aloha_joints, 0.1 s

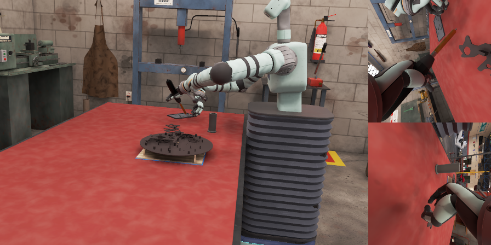R joints 38 38 -37 94 100 -74 -78, 486 -95 40, 49 23 -84, -53 85 -7, 1, tips 15 30 90, 15 51 92, 6 37 57. L joints 71 55 -77 105 25 -38 21, 593 96 155, 77 11 -63, -20 98 -7, 0, tips 15 -58 96, 18 -62 105, 4 -31 100. Torso joints 242. Base. Camera 215 1853 501, 16 -96 -25, -98 -17 5
[1.231, 0.955, -1.347, 1.828, 0.439, -0.657, 0.366, 0.00, 0.015, -0.058, 0.096, 0.018, -0.062, 0.105, 0.004, -0.031, 0.100, 0.655, 0.662, -0.647, 1.641, 1.747, -1.285, -1.363, 0.02, 0.015, 0.030, 0.090, 0.015, 0.051, 0.092, 0.006, 0.037, 0.057, 0.242, 0.000, 0.000, 0.000]

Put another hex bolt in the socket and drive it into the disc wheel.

[1.251, 1.076, -1.360, 1.928, 0.454, -0.737, 0.375, 0.00, 0.018, -0.080, 0.076, 0.017, -0.054, 0.104, 0.005, -0.026, 0.097, 0.716, 0.729, -0.642, 1.533, 1.904, -1.378, -1.285, 0.03, 0.014, 0.029, 0.090, 0.015, 0.050, 0.091, 0.005, 0.037, 0.061, 0.242, 0.000, 0.000, 0.000]
